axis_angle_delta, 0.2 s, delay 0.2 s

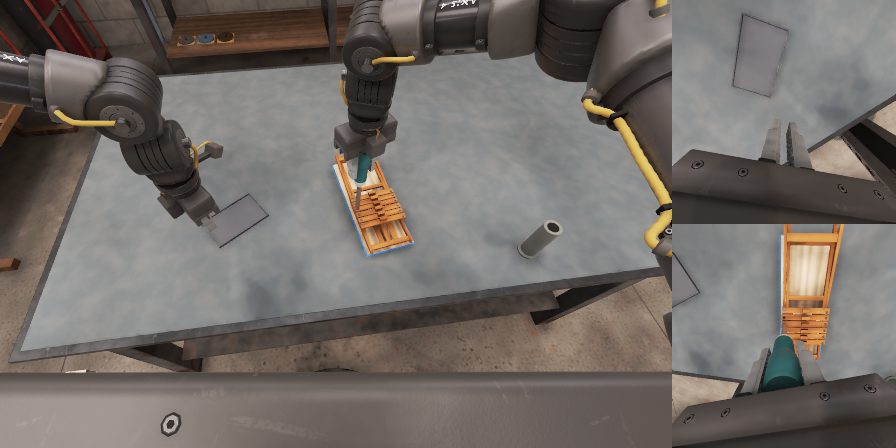R 571 -55 192, 1 1 -100, 50 -86 0, 34. L 461 262 153, 0 0 -100, -70 -71 0, 9. Base. Head 0 58. Camera 119 0 695, 53 0 -85, 0 -100 0

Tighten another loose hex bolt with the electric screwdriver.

right position: 0.0 0.1 -0.6; rotation: -0.11 0.99 0.03 0.2; gripper: 0.0
left position: 0.0 0.0 0.0; gripper: 1.0
base: 0.0 0.0 0.0
